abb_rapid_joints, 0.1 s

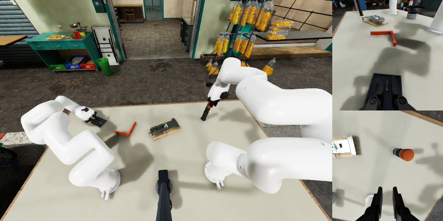R joints -27 -29 19 132 9 76 -30, 399 -352 292, -1 0 -100, 29 -96 0, 21. L joints -46 68 16 54 15 111 -147, 512 539 45, -34 -80 -50, -92 39 0, 14. Camera -83 -6 805, 65 -5 -76, -8 -100 0
T_ROB_R: MoveAbsJ [-27.1,-28.6,18.8,131.8,9.3,76.1,-29.6], vmax, fine, tool0;
T_ROB_R: g_MoveTo 20.8;
T_ROB_L: MoveAbsJ [-46.3,68.2,16.5,53.6,15.2,111.3,-147.2], vmax, fine, tool0;
T_ROB_L: g_MoveTo 13.6;

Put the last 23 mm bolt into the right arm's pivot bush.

T_ROB_L: MoveAbsJ [-45.9,69.4,16.5,52.4,14.8,111.5,-147.4], vmax, fine, tool0;
